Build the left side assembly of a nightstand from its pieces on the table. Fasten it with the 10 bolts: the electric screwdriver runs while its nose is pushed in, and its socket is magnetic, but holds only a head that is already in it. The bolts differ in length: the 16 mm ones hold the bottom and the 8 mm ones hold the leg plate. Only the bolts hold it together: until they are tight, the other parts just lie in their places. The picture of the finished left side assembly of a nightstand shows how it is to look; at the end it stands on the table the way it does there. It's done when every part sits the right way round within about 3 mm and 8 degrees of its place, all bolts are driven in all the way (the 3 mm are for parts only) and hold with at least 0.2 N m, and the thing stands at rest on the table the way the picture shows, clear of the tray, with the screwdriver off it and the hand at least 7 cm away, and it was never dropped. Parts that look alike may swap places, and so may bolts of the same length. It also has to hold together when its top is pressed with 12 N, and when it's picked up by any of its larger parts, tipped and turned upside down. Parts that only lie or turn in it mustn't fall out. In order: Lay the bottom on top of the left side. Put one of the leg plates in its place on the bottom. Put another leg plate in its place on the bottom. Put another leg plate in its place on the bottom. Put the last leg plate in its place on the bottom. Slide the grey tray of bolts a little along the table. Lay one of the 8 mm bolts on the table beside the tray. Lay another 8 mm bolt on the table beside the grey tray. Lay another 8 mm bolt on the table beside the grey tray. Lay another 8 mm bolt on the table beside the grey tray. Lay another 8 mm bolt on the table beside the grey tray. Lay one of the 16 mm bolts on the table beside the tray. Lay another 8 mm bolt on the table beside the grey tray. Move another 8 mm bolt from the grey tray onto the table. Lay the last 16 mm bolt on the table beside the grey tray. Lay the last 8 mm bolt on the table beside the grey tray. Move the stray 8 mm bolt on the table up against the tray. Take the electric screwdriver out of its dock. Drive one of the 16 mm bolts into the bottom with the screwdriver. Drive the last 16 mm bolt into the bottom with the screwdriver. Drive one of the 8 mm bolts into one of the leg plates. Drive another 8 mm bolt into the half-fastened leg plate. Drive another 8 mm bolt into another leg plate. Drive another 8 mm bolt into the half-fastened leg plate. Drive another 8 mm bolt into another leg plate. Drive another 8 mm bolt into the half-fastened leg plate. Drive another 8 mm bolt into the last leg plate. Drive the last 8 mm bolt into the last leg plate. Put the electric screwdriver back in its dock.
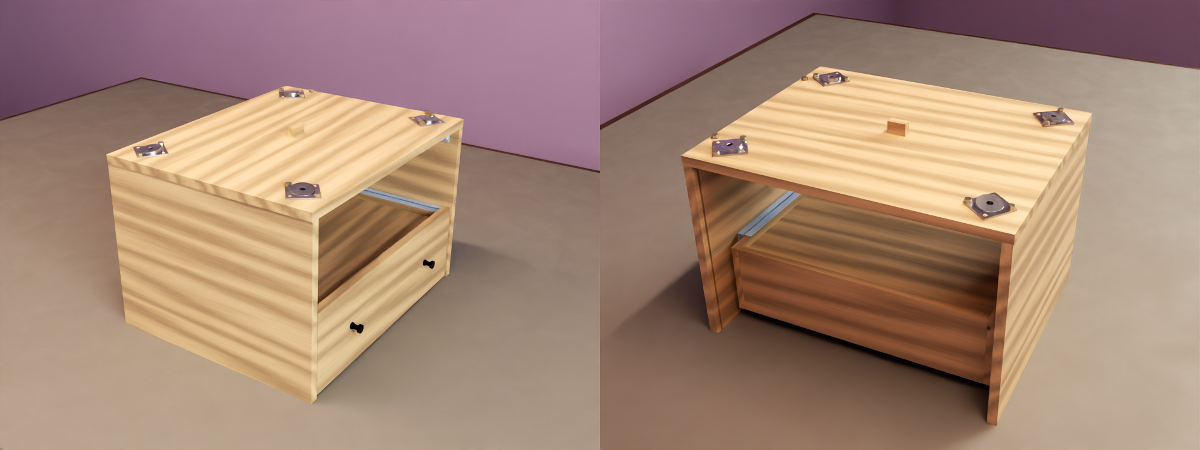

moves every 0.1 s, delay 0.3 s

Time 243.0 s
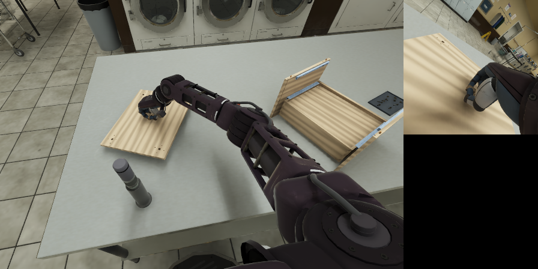C551 R450628373490599503406490533000t514532590i516543593m505538553r491536547l482536543e527583323 E474551

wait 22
Rt503514492
hold
hold
hold
hold
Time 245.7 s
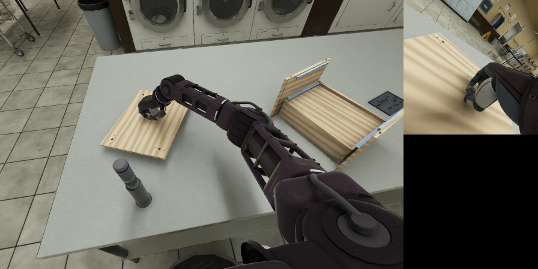C551 R450628373490599503406490533000t515532590i516543593m505538553r491536547l482536543e527583323 E474551

hold
hold
hold
hold
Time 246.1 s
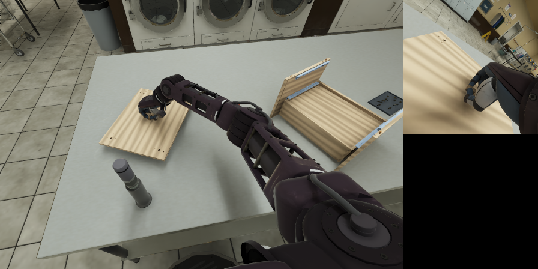C551 R450628373490599503406490533000t515532590i516543593m505538553r491536547l482536543e527583323 E474551

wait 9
Ri504484485
hold
hold
hold
hold
hold
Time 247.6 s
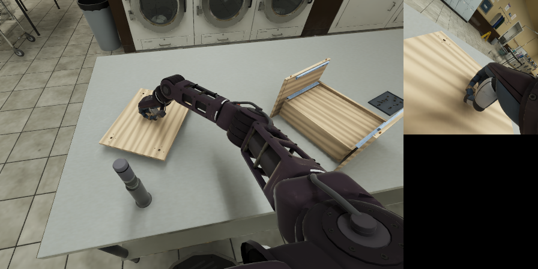C551 R450628373490599503406490533000t515532590i516543593m505538553r491536547l482536543e527583323 E474551

hold
hold
hold
hold
hold
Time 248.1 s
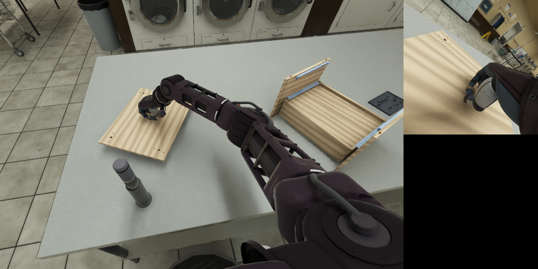C551 R450628373490599503406490533000t515532590i516543593m505538553r491536547l482536543e527583323 E474551

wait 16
Ri504485486
hold
R499495499
R499479499
R499460498
R500450498
R501448499
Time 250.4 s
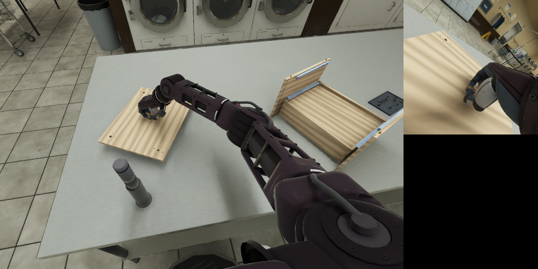C551 R450627373490599503406490533000t515532590i516543593m505538553r491536547l482536543e527582323 E474551

R500448499
R499453499
R499470499
R500488498
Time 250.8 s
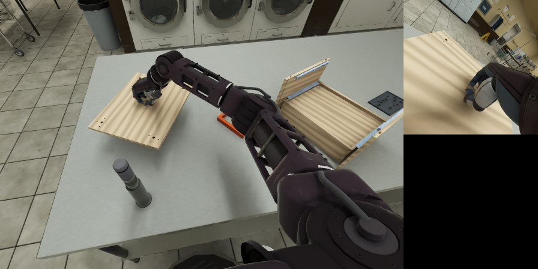C551 R450607373490599503406489533000t515532590i516543593m505538553r491536547l482536543e530575326 E474551

R500497498
hold
hold
hold
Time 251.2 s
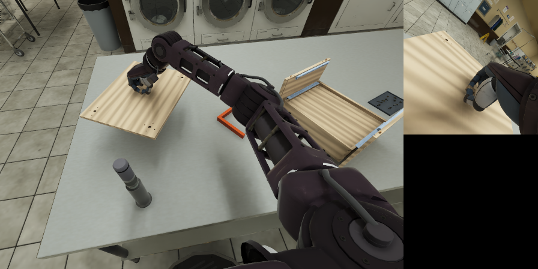C551 R450598373490599503406490533000t515532590i516543593m505538553r491536547l482536543e529570328 E474551

R499497499e501496501
R499493499
R500485499e501486500
R500478498e501478500
R500471498e500471499
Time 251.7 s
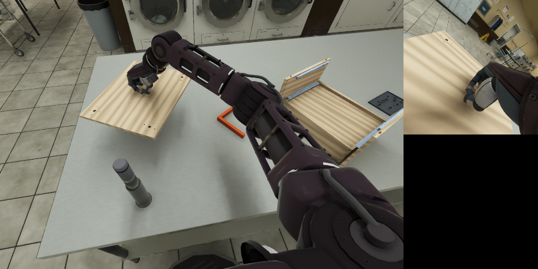C551 R450597373490599503406490533000t515532590i516543593m505538553r491536547l482536543e530569328 E474551

R500469498e500469499
R500466498e499467499
R500467498e499467498
R500469498e499469497
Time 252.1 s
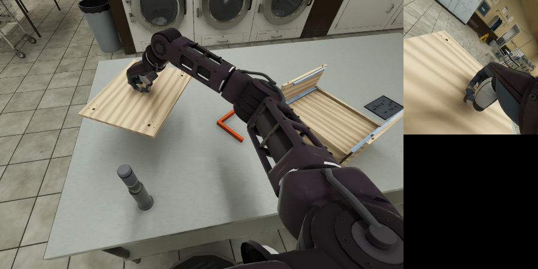C551 R450595373490599503406490533000t515532590i516543593m505538553r491536547l482536543e530569329 E474551

R500473498e498473496
R500479498e498479496
R499487498e498487496
Rt502515491
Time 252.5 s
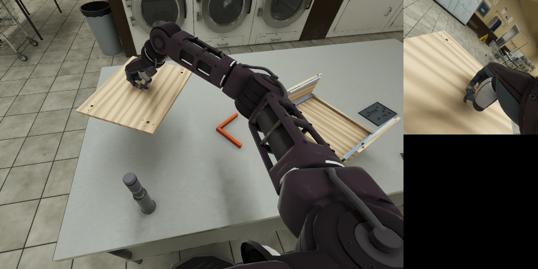C551 R450593373490599503406490533000t515532590i516543593m505538553r491536547l482536543e530566330 E474551

hold
hold
R500497499
hold
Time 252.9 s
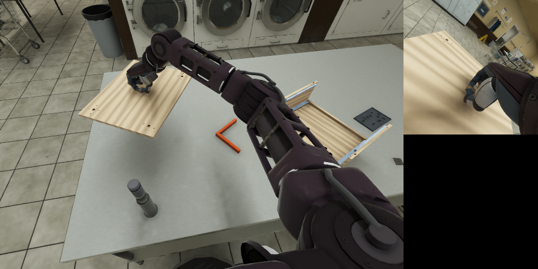C551 R450596373490599503406490533000t515532590i516543593m505538553r491536547l482536543e530568329 E474551

hold
hold
B499497501
B496491502
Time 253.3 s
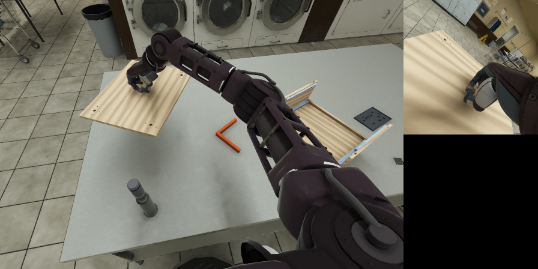C551 R450596373490599503406490533000t515532590i516543593m505538553r491536547l482536543e530568329 E474551

B493485504
B491479505
B489473506
B486468508
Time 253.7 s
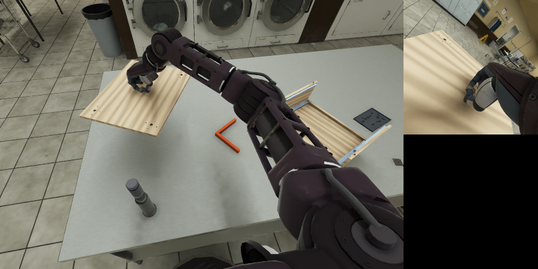C551 R451596373490599503406490533000t515532590i516543593m505538553r491536547l482536543e530568329 E474551

B484463510
B482458511
B480453511
B479449512
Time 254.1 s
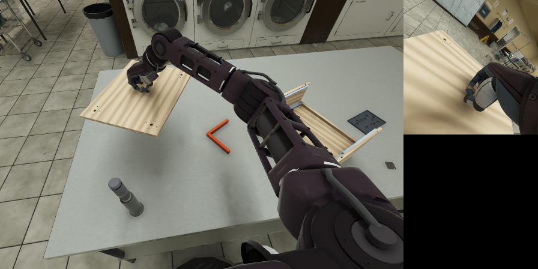C551 R450596373490599503406490533000t515532590i516543593m505538553r491536547l482536543e529568328 E474551

B478445513
B476442514
B475440515
B474438516
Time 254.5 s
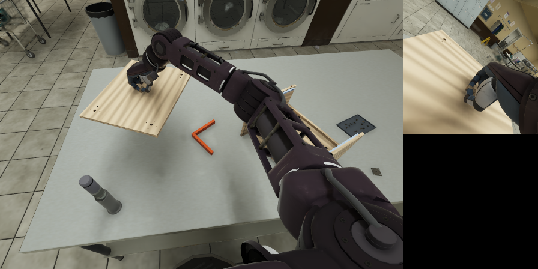C551 R450596373490599503406490533000t515532590i516543593m505538553r491536547l482536543e528568329 E474551

B473437516
B473436516
B473436515
B473435516
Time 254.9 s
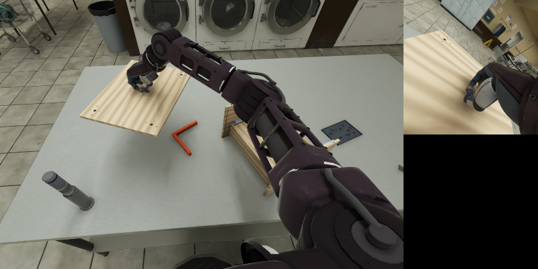C551 R450596373490599503406490533000t515532590i516543593m505538553r491536547l482536543e527568329 E474551

B473436516
B474438515
B475440515
B477444514
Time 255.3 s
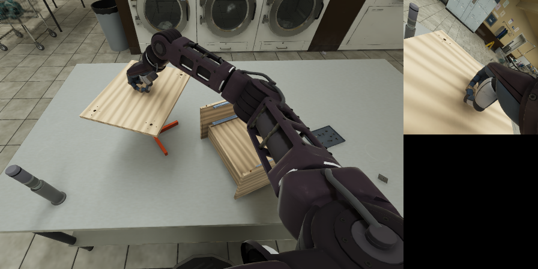C551 R450596373490599503406490533000t515532590i516543593m505538553r491536547l482536543e527568329 E474551

B478447513
Ri504485487 B479449512
B481454511
B482458510
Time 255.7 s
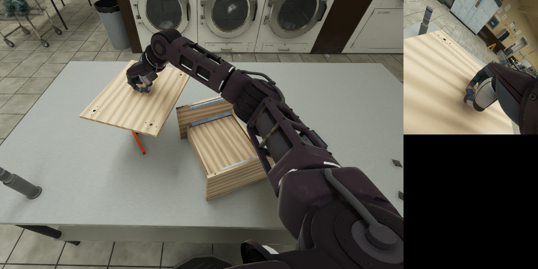C551 R450596373490599503406490533000t515532590i516543593m505538553r491536547l482536543e527568329 E474551

B484463509
B487469508
B489475507
B491481505
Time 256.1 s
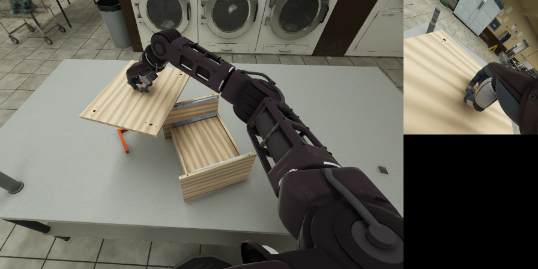C551 R450596373490599503406490533000t515532590i516543593m505538553r491536547l482536543e527568329 E474551

B494486503
B497492502
hold
Rt503515490
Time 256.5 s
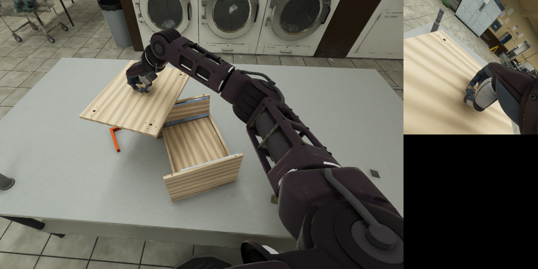C551 R450596373490599503406490533000t515532590i516543593m505538553r491536547l482536543e528568329 E474551

hold
hold
hold
hold
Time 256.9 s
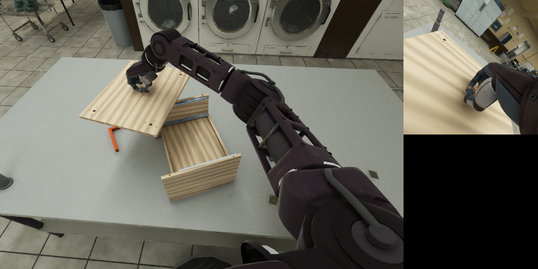C551 R450596373490599503406490533000t515532590i516543593m505538553r491536547l482536543e530568329 E474551

hold
hold
hold
hold
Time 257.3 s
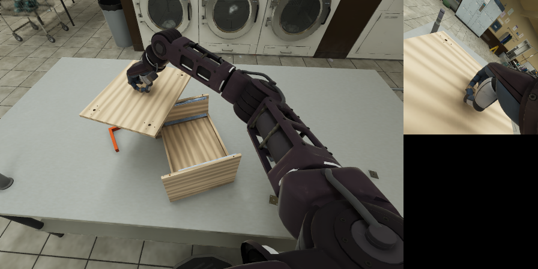C551 R450596373490599503406490533000t515532590i516543593m505538553r491536547l482536543e530568329 E474551

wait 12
Re503492502
Re506483504
Re507477505
Re506476504
Re505475504
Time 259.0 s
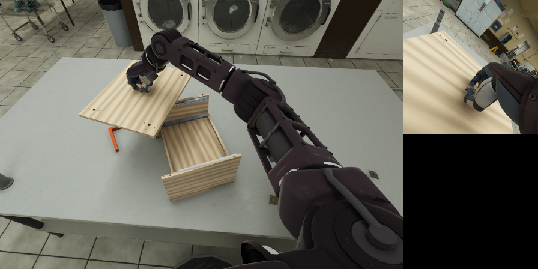C551 R450596373490599503406490533000t515532590i516543593m505538553r491536547l482536543e530567329 E474551

Re503475503
Re501476502
Re499475501
Re498477500
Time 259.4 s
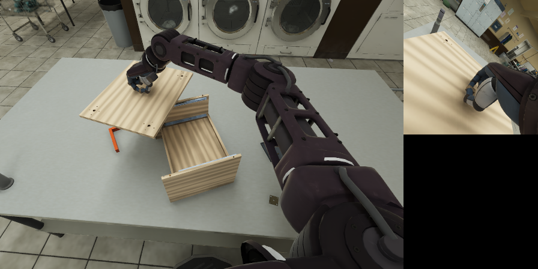C551 R450596373490599503406490533000t515532590i516543593m505538553r491536547l482536543e533557331 E474551

Re496476499
Re495480499
hold
hold
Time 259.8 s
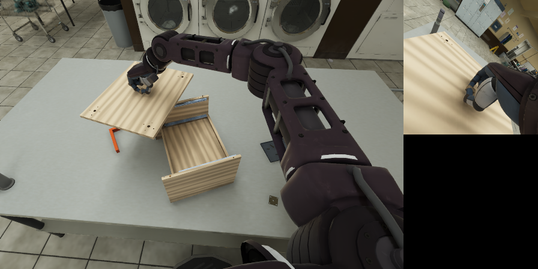C551 R450599373490599503406490533000t515532590i516543593m505538553r491536547l482536543e533550331 E474551

hold
hold
hold
hold
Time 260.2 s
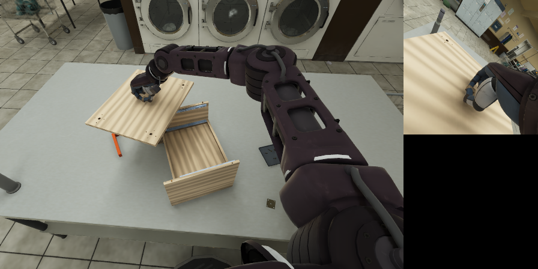C551 R450606373490599503406490533000t515532590i516543593m505538553r491536547l482536543e532551331 E474551

hold
R501498498
R505500498500498500500
R508501497500496500500
R508501497500495500500
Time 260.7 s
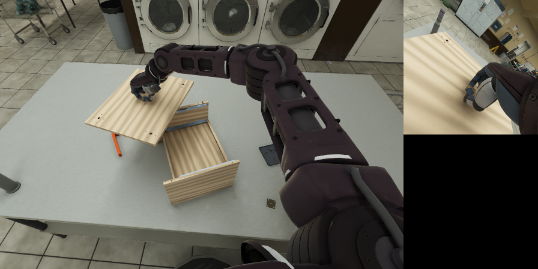C551 R450605373490599503406490533000t515532590i516543593m505538553r491536547l482536543e532551331 E474551

R508501496500496500500
R508501497500496500500
R507501497500496500500
R507501497500496500500
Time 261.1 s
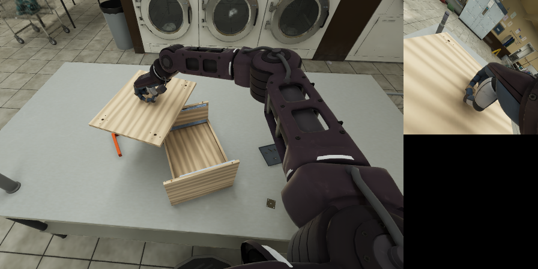C551 R453606373490599502404490528000t515532590i516543593m505538553r491536547l482536543e534552331 E474551

R508502496500496499500
R508501497500495500500
R507501497500495500500
R507501496500496500500
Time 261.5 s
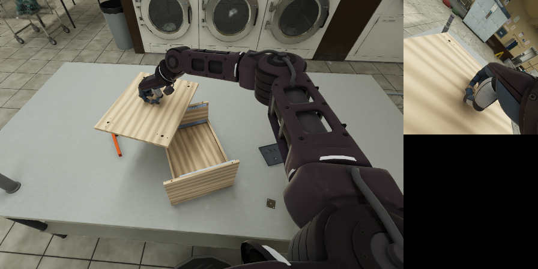C551 R457608372490599502403490522000t516532590i516543593m505538553r491536547l482536543e537554331 E474551

R508501496500496500500
R508500496500496500500
R508501496500496499500
R507501496500496499500
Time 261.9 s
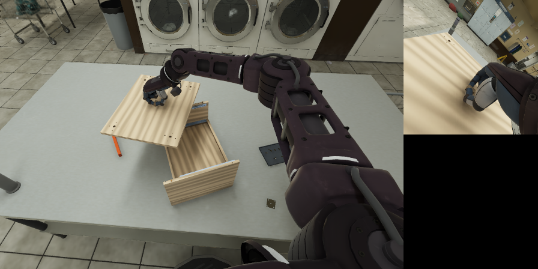C551 R460609371490599501402490516000t516532590i516543593m505538553r491536547l482536543e540556331 E474551

R507501497500496500500
R508501497500495500500t501515490
R508500497500495500500
R508500497500496500500
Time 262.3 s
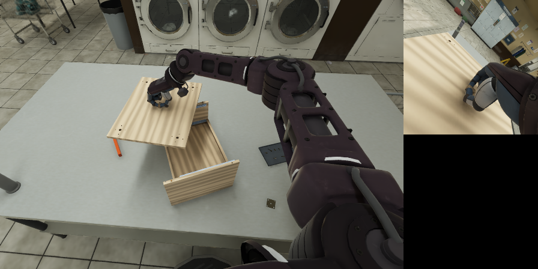C551 R463610370490600500401490510000t516532590i516543593m505538553r491536547l482536543e542557330 E474551

R507501497500496500500
R508501496500496500500
R508501496500496500500
R508501497500496500500
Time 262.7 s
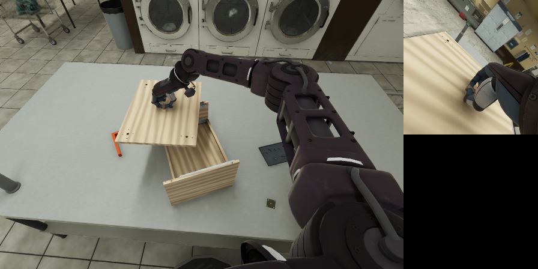C551 R467611370490600500401490503000t515532590i516543593m505538553r491536547l482536543e544559330 E474551

R508502497500496499500
R508502496500496499500
R507502496500496500500
R508502496500495500500
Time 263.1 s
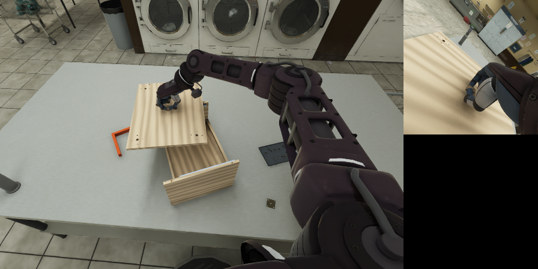C551 R470613369490600499401490497000t515532590i516543593m505538553r491536547l482536543e546560329 E474551

R508502497501496500500
R508501497500496500500
R507501496500496500500
R508501497500496500500
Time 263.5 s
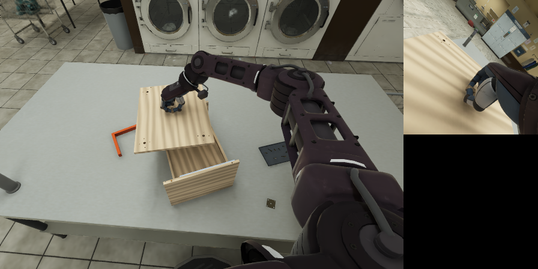C551 R474614368491600498401491491000t515532590i516543593m505538553r491536547l482536543e548562329 E474551

R508501497500495500500
R508501497500495500500
R507501496500496499500
R507501496500496499500
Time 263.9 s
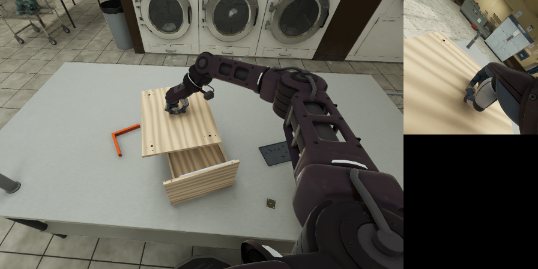C551 R477616367491600498402490485000t515532590i516543593m505538553r491536547l482536543e549563328 E474551

R507500497500496500500e502498500
R508501498500496500500
R508501497500496500500
R508501496500496500500
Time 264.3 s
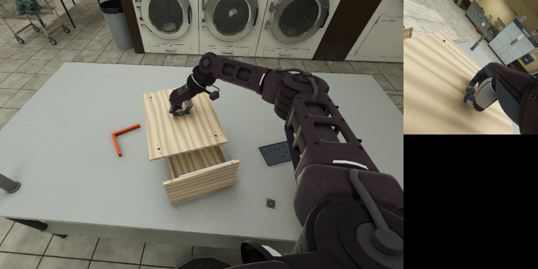C551 R481617367491600497403491479000t515532590i516543593m505538553r491536547l482536543e550563328 E474551

R507500497500496500500
R507500497500496500500
R506500497500496500500
hold
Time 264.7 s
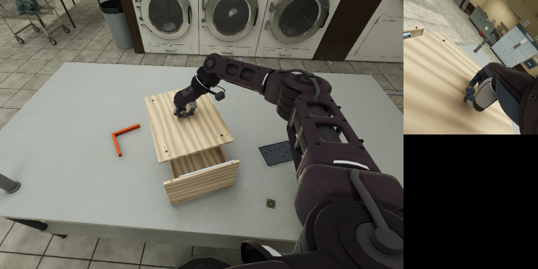C551 R484618366491600496404491473000t515532590i516543593m505538553r491536547l482536543e551564328 E474551

hold
hold
hold
hold
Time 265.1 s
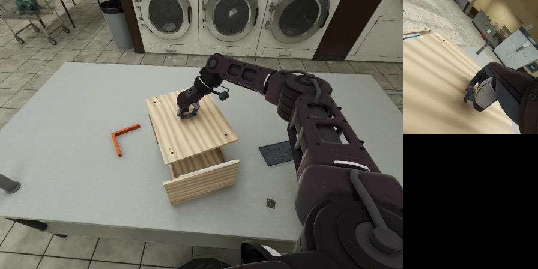C551 R486619366491600496405490469000t515532590i516543593m505538553r491536547l482536543e552564327 E474551

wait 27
Ri504485488
hold
hold
hold
hold
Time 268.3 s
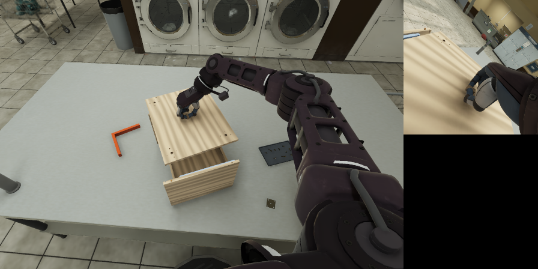C551 R486619366491600496405490469000t515532590i516543593m505538553r491536547l482536543e552564327 E474551

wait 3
R500499494
R501500487501501500500
R502500482500502500500
R502499481
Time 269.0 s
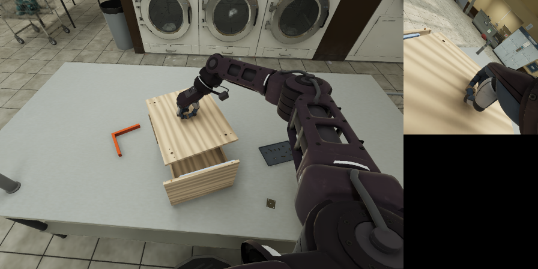C551 R486619365491600496405490469000t515532590i516543593m505538553r491536547l482536543e552564327 E474551

R501499482500501500500
R500499482500501501500
R501499483500501501500
R501499484500501501500i504485487
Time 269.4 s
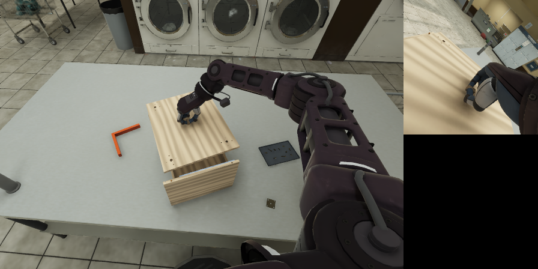C551 R487620359491600496405491471000t515532590i516543593m505538553r491536547l482536543e557564326 E474551

R501501487e508497497
R501503492500501500500
R500503496
hold
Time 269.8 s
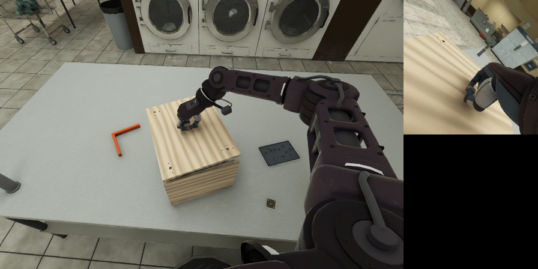C551 R487620353490599496405489472000t515532590i516543593m505538553r491536547l482536543e563564324 E474551

hold
hold
hold
Rt503515490
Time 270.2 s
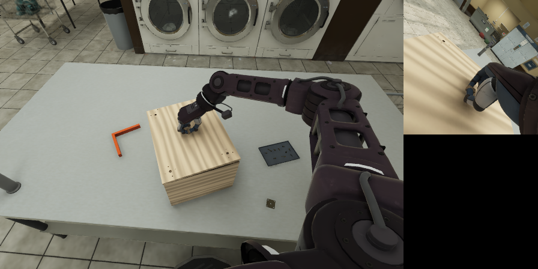C551 R488622351490599496404489473000t515532590i516543593m505538553r491536547l482536543e564564323 E474551

hold
hold
hold
hold
hold
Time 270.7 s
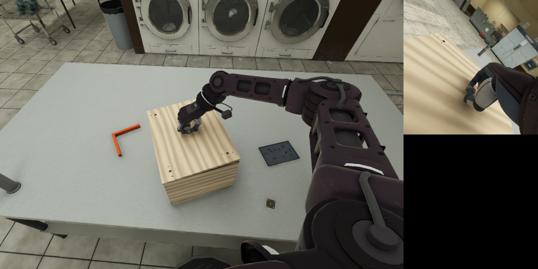C551 R488622351490599496404489473000t515532590i516543593m505538553r491536547l482536543e564564323 E474551

hold
hold
hold
hold
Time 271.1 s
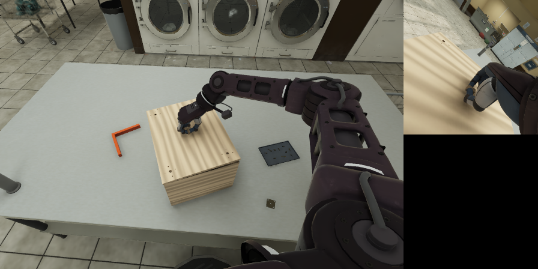C551 R488622351490599496404489473000t515532590i516543593m505538553r491536547l482536543e564564323 E474551

hold
hold
hold
hold
hold
